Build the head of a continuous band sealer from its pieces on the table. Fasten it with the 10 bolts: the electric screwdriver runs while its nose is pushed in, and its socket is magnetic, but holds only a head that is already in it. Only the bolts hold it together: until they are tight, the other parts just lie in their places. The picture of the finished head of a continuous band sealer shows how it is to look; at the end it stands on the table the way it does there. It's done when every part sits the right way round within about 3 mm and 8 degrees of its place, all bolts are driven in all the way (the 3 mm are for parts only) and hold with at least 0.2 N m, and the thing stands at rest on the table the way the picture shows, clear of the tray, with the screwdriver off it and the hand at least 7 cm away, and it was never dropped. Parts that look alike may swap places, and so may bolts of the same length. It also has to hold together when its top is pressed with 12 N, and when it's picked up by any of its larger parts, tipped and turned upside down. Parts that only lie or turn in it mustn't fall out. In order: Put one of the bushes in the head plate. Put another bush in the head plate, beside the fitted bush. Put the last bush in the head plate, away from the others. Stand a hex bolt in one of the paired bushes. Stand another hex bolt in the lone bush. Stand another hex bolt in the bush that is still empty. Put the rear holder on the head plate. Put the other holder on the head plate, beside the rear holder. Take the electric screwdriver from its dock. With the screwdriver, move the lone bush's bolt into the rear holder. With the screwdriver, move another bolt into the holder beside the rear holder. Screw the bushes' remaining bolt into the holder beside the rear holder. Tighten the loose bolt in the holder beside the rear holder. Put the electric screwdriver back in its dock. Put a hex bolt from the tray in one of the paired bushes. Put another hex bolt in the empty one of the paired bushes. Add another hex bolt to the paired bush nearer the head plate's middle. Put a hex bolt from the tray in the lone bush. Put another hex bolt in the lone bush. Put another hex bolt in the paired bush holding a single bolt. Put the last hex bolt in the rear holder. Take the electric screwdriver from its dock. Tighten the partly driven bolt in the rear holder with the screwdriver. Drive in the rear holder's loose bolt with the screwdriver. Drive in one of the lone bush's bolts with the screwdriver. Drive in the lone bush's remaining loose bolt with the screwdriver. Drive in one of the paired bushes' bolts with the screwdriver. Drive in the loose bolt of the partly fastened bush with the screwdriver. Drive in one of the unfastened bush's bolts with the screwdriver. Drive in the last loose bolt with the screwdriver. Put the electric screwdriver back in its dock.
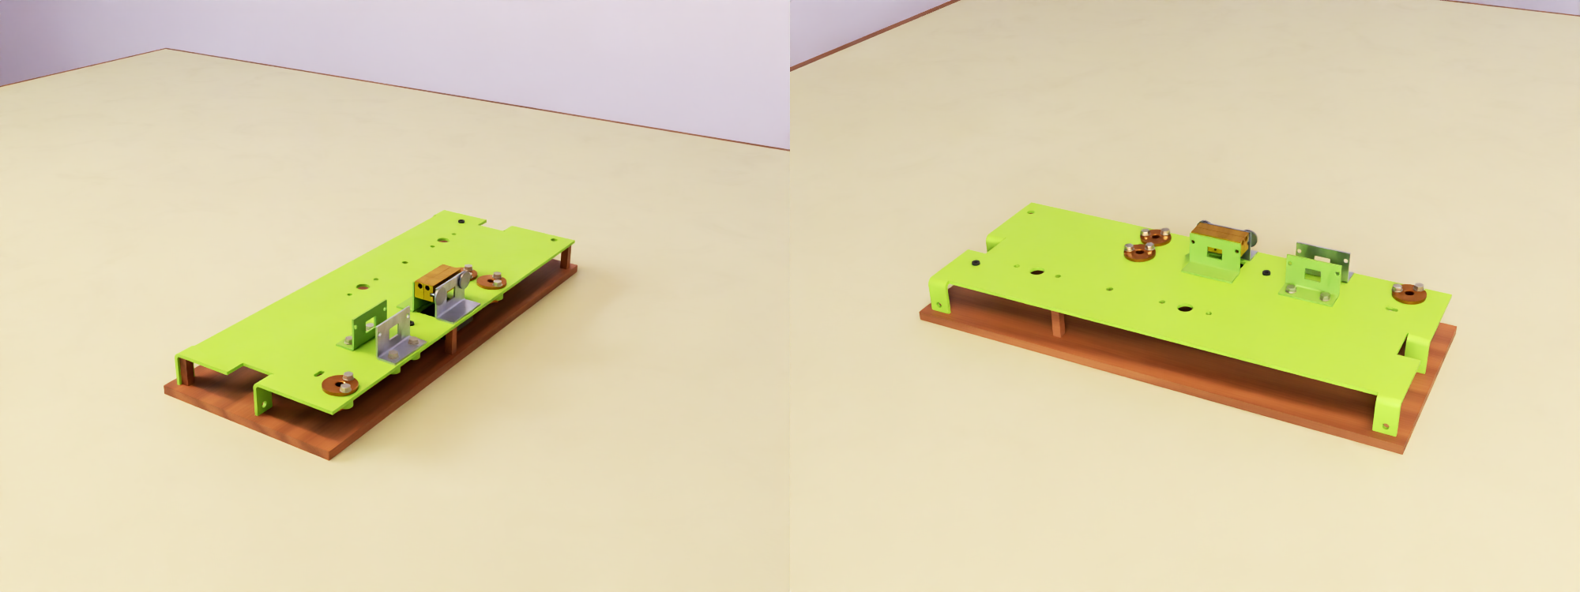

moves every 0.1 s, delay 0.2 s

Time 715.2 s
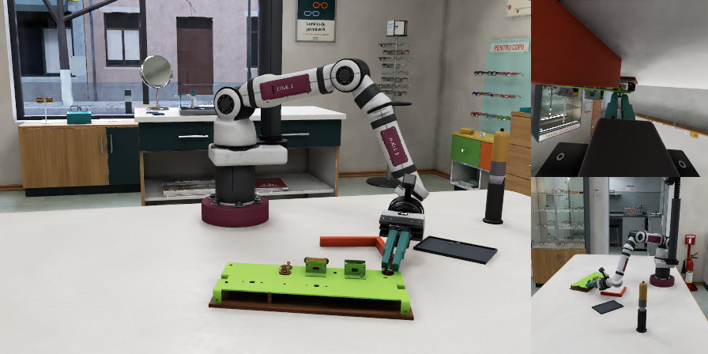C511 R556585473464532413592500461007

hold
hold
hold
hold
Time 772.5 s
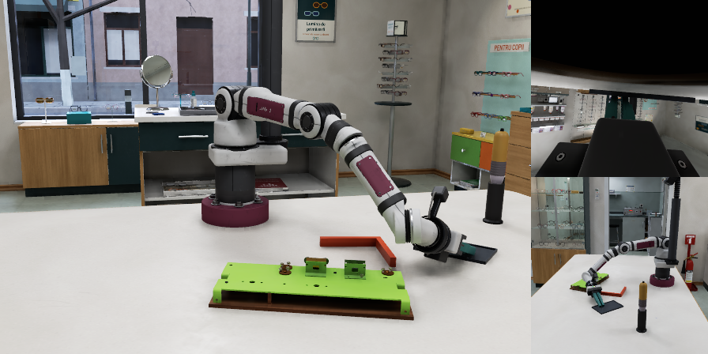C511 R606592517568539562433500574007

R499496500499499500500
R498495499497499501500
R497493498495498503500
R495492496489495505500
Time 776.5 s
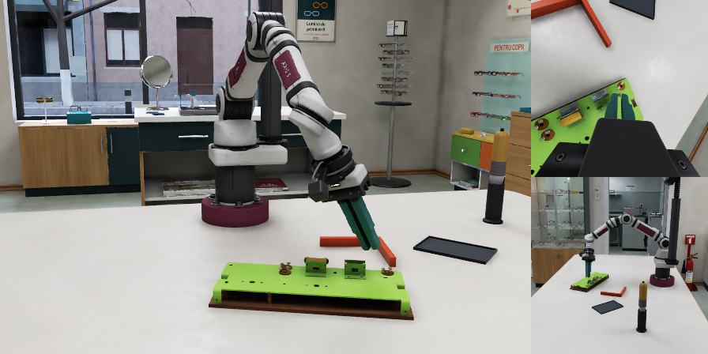C511 R545575470538591515583474451007

R486506494496480516500
R490506496497485513500
R494508497497490509500
R495510498498493507500
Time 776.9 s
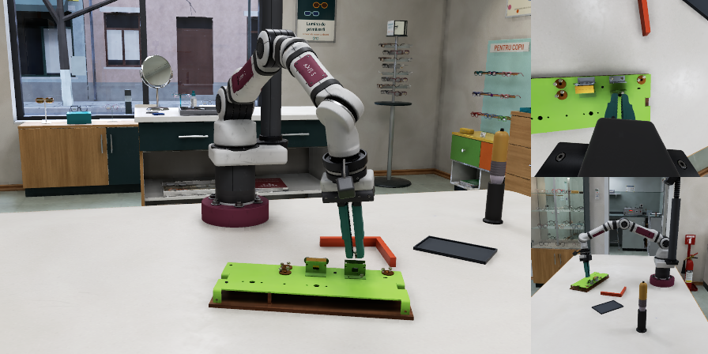C511 R538578467511598518598493480007

R497510499499495504500
R499508500500497502500
R499506500499499501500
R500506500
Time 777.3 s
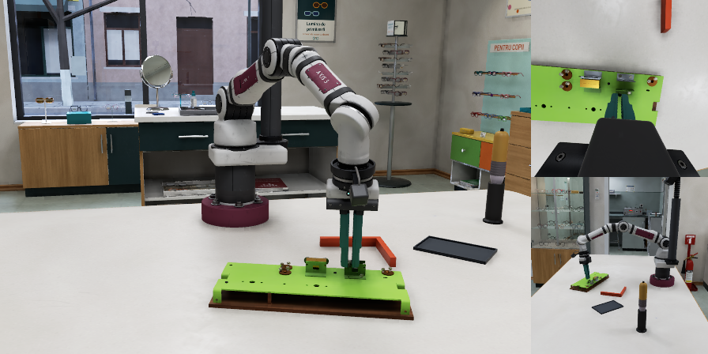C511 R537582466503599517599499487007

R500504500
R500503500500499501500
R500502500
hold
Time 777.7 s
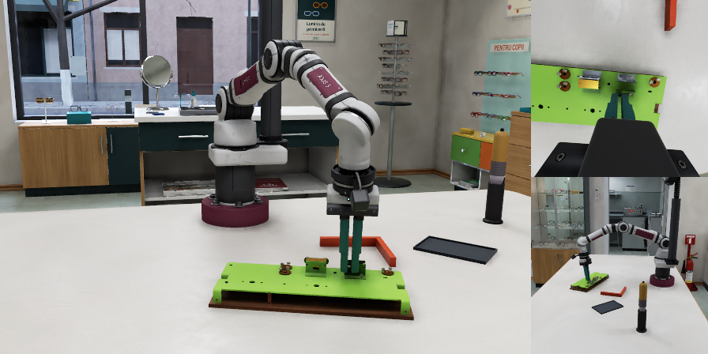C511 R537584466502599516599500488007

hold
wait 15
R500501499
R500502499
R500502499
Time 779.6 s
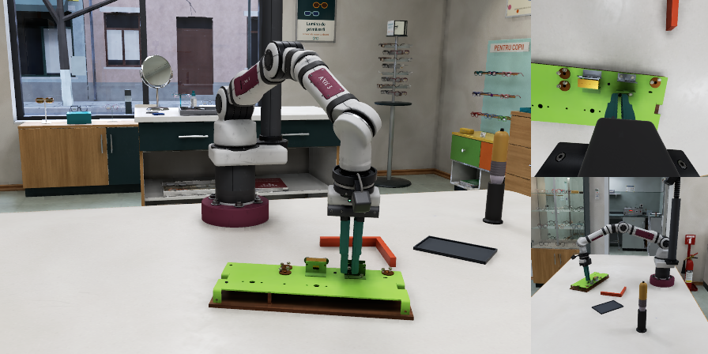C511 R537584466501599516599500488007

R500502499
R500502499
R499503500
R499502501
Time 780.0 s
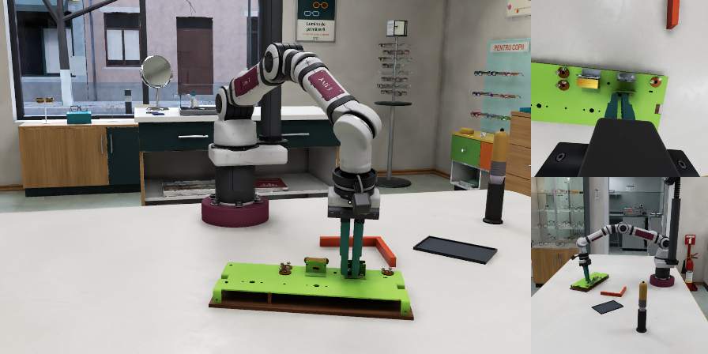C511 R537585466501599516599500488007

R499501501
R500502501
hold
R500501501
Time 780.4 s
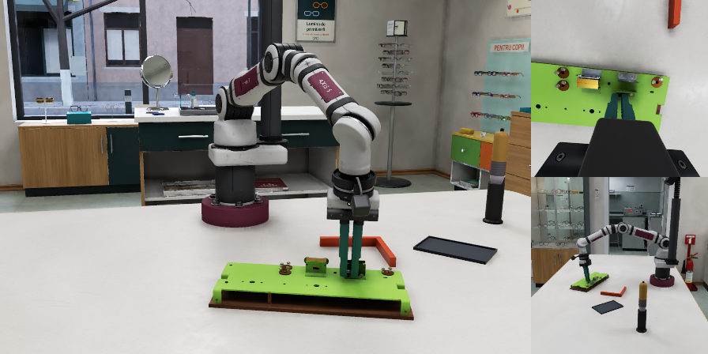C511 R536585466501599516599500488007

R500502500
R500502500
R501502500
hold
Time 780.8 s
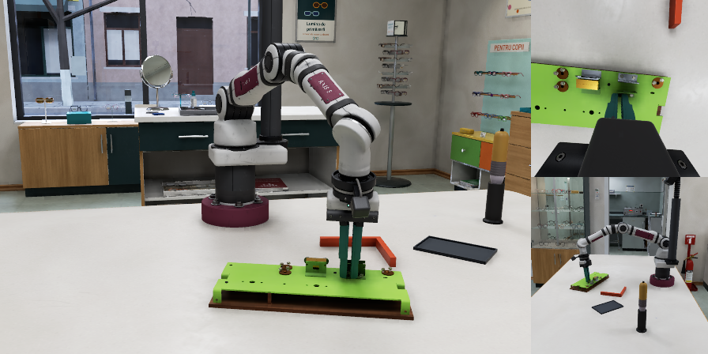C511 R536586466501599516599500488007

R500502500
hold
hold
hold
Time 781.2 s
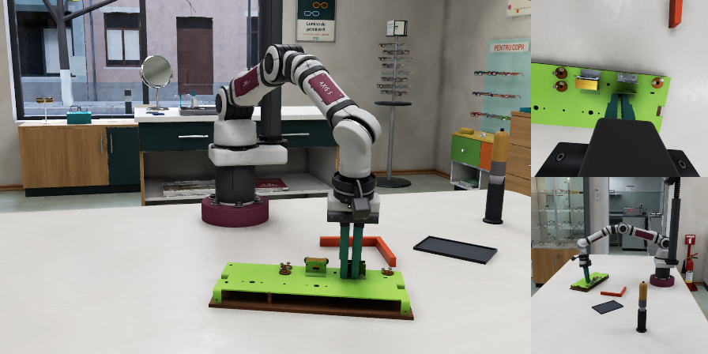C511 R537586466502599516599500488007

hold
hold
R499502501
hold
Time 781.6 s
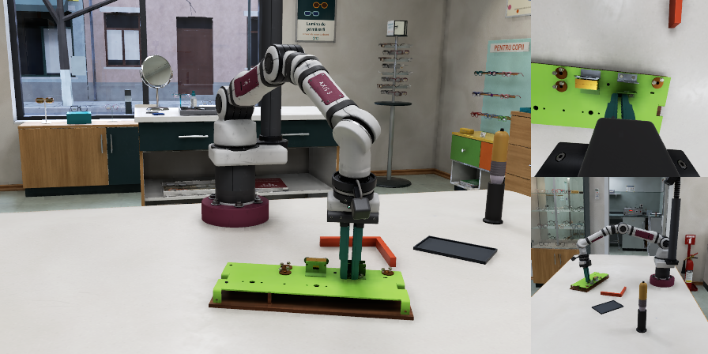C511 R537586466502599516599500488007

R499503500
hold
R500502499500500500500
hold
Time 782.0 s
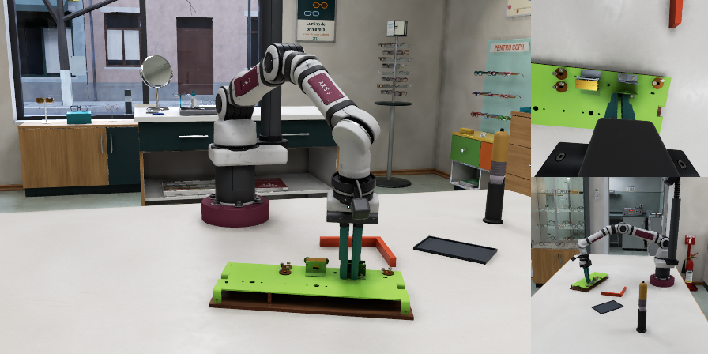C511 R537586466502599516599500488007

R501502500
hold
R500502500
hold
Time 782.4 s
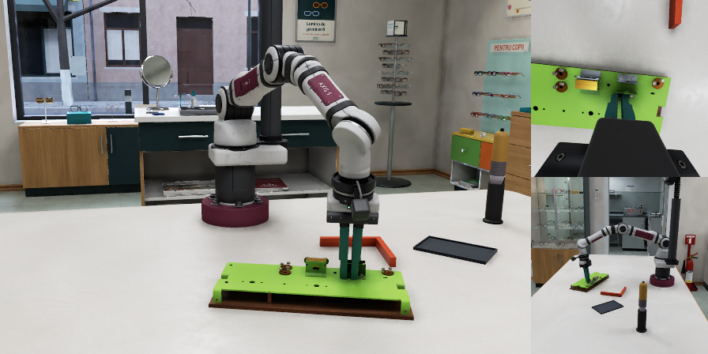C511 R537586466501599516599500489007

hold
hold
hold
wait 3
R500501500500500500514
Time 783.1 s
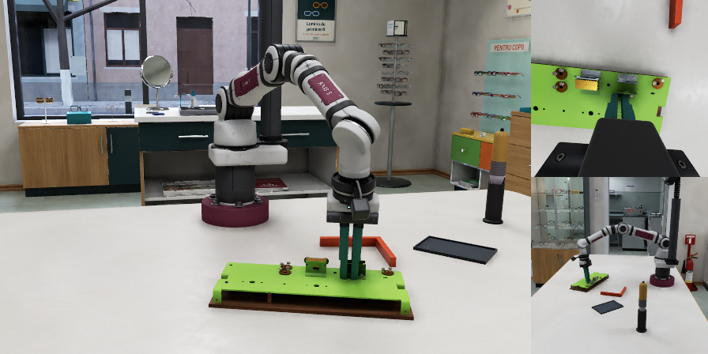C511 R537586466502599516599500489007

R500501499500500500505
hold
hold
hold
hold
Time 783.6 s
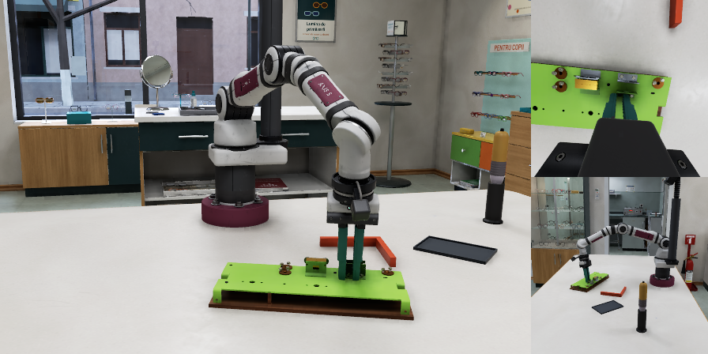C511 R537587466502599516599500489012

hold
hold
hold
hold
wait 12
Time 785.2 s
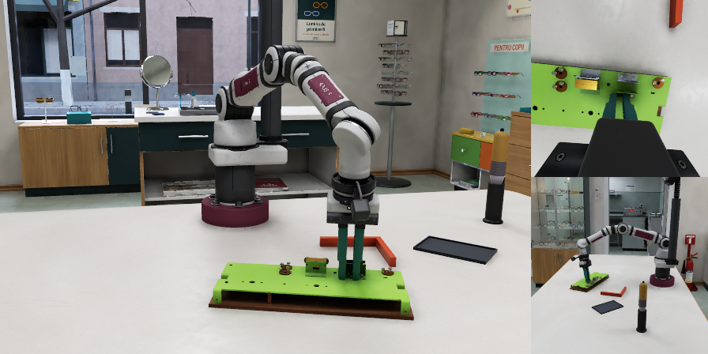C511 R537587466502599516599500489012

hold
hold
hold
hold
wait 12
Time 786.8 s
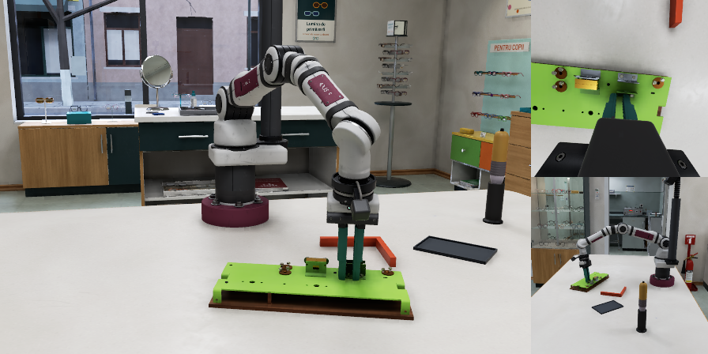C511 R537587466502599516599500489012

hold
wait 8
R500499500
R500497500
R500495500
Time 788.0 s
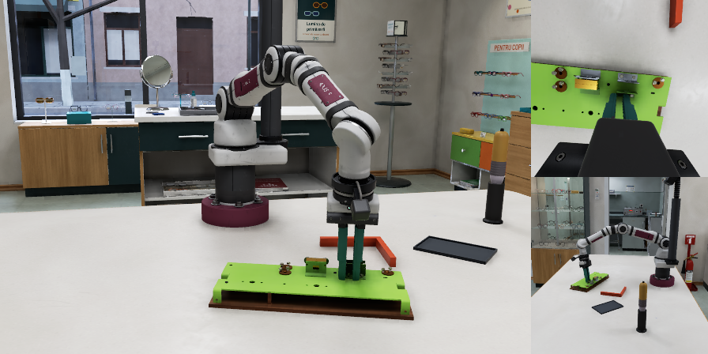C511 R537587466502599516599500489012

R499493500
R500489499
R502485499500501498500
R508479504501504494500
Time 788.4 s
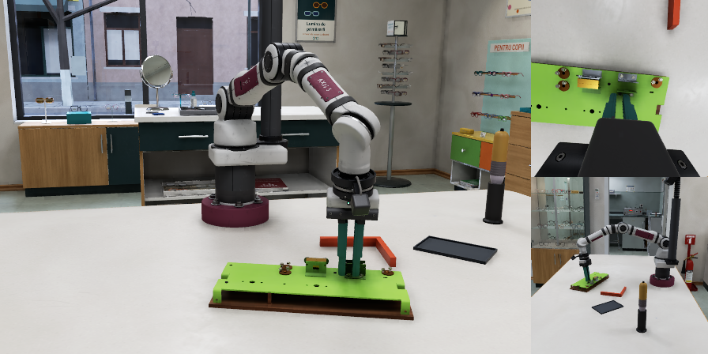C511 R536584466502599516599500488012

R516476511503507489500
R526478518504511485500
R535483523504514481500
R538486526505516481500
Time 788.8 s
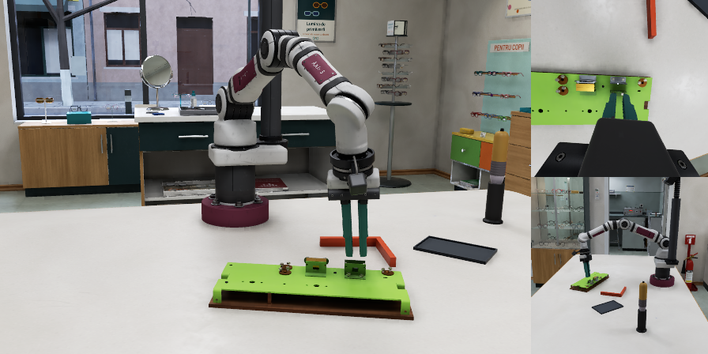C511 R541576469514598517598490481012

R537488527505517482540
R537488526505517483540
R538488526504518485540
R538488529504519487540
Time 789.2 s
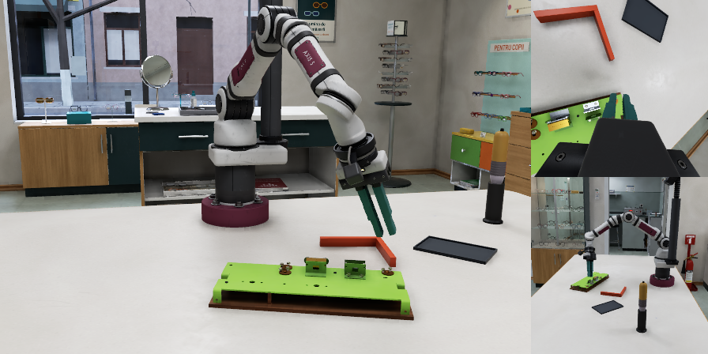C511 R558569480545588515583466456022

R537489533503519488500
R537489536502518490500
R537489537501518493500
R537490539501517495500
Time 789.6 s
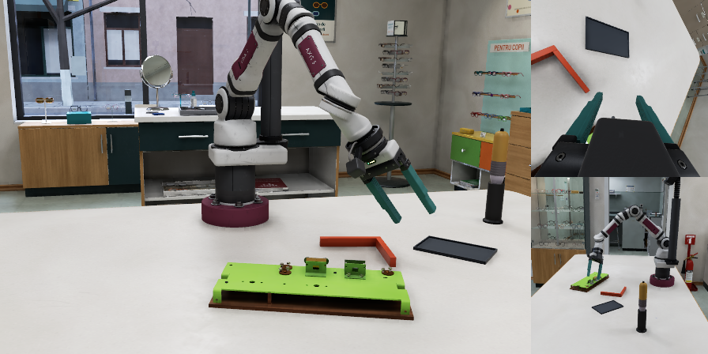C511 R574565493561579504562455435062

R537490540500516496500
R536489539499514498500
R534489539499513499500
R532489539499512499500
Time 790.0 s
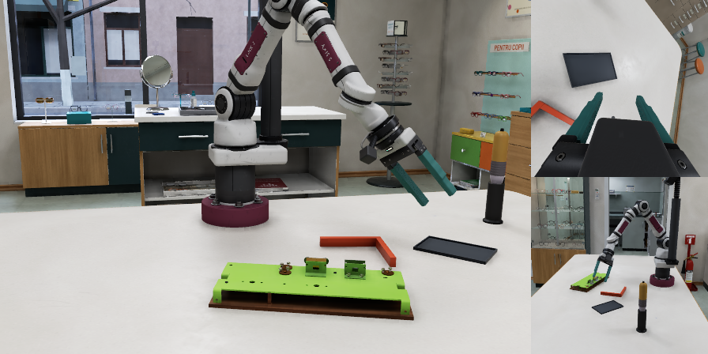C511 R589560509564576488542452423062

R530490540499511500500
R530490541501511501500
R529491543502511501500
R529492545504512501500
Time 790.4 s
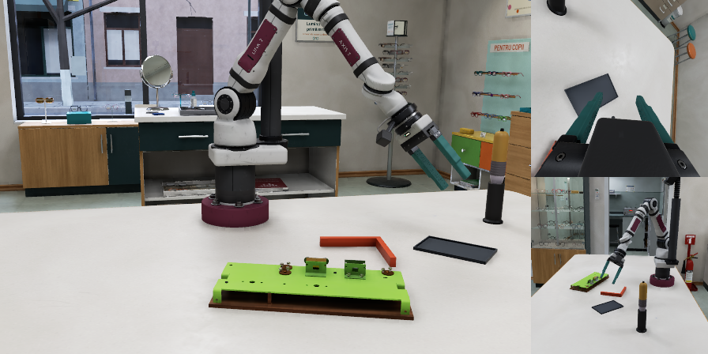C511 R602556525561576476528451418062

R528493547505512501500
R527495548508512502500
R524496547511512503500
R522495547513513503500
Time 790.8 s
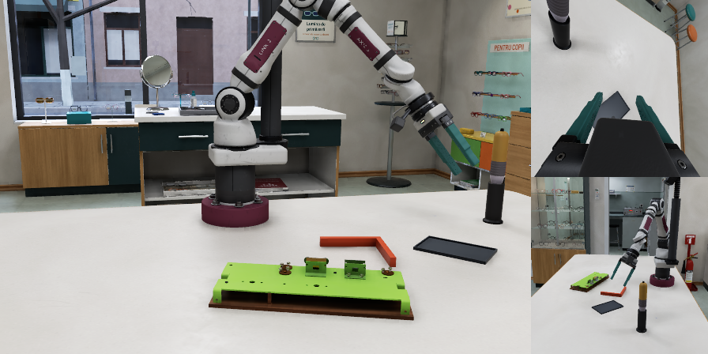C511 R614553545554579470513457411062

R521495547515513504500
R520496547518512504500
R519497545519510504500
R515498536516507503500
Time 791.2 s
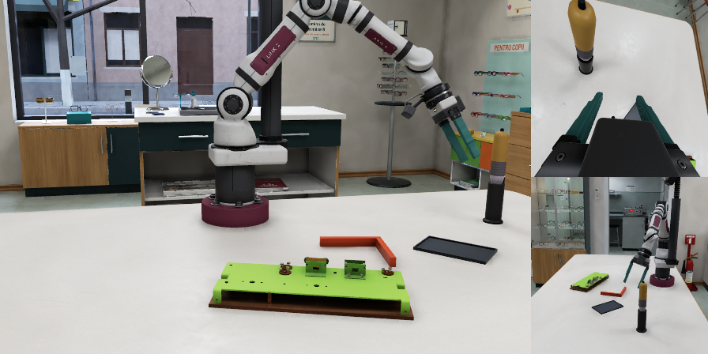C511 R621551562545586476499474403062

R510498526512505502500
R507499517509503501500
R505500512507502501500
R504500508505501501500
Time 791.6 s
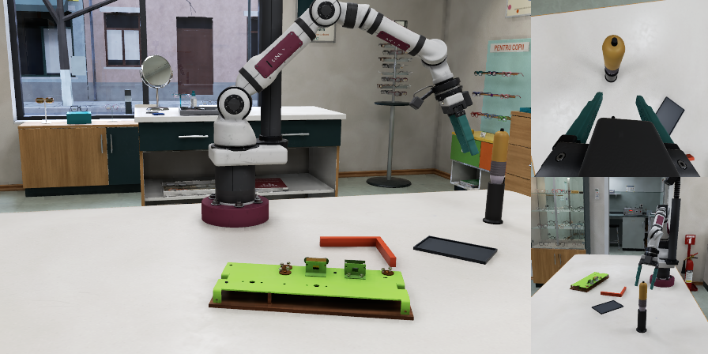C511 R627550577538592491489495401062

R502499505
R501500502501500500500
hold
hold
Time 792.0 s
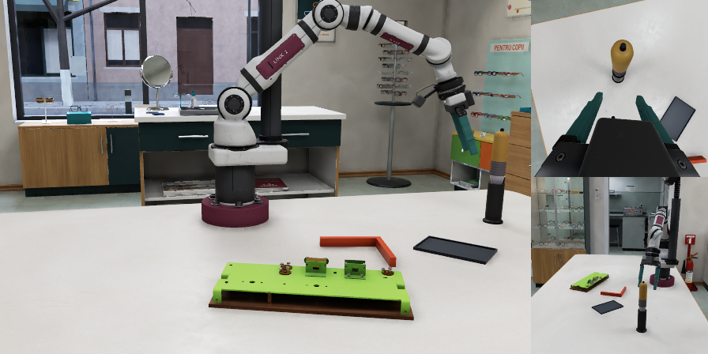C511 R628550580537593495488499401062

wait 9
R501501500500500500490
R504503501
R507504501
R509504500
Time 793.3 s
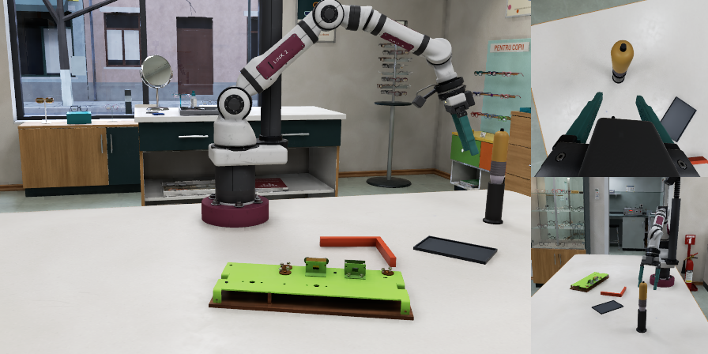C511 R628551580537593495488500401061

R510505499
R513506499
R516508499
R521509499
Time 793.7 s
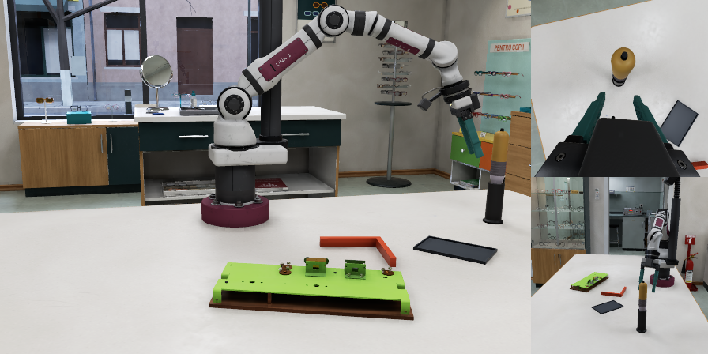C511 R633553580537593495488500401052

R523510499
R522510498501500499500
R519509497
R513506497
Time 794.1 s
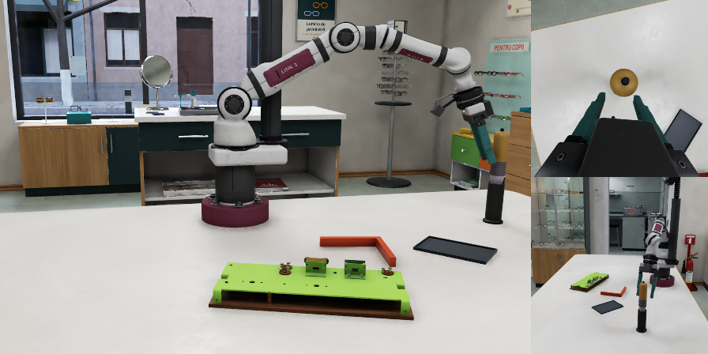C511 R640556579537593495488500401052

R509504498
R506503499
R505502500
R504501500
